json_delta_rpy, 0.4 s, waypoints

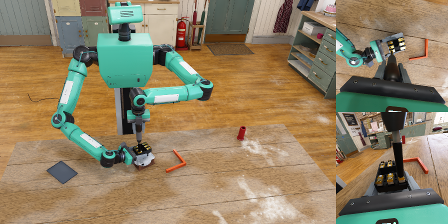R 523 56 83, -43 87 -26, 90 44 0, 66. L 554 41 265, -1 1 -100, 0 100 1, 34. Base. Camera 1636 -33 1166, -80 16 -58, 16 99 5

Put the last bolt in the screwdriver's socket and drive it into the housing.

{"right": {"position": {"x": -0.2, "y": 0.1, "z": 0.1}, "rotation": {"roll": 0.0, "pitch": -0.1, "yaw": 0.1}, "grip": 0.51}, "left": {"position": {"x": 0.4, "y": 0.8, "z": -4.8}, "grip": 0.23}}
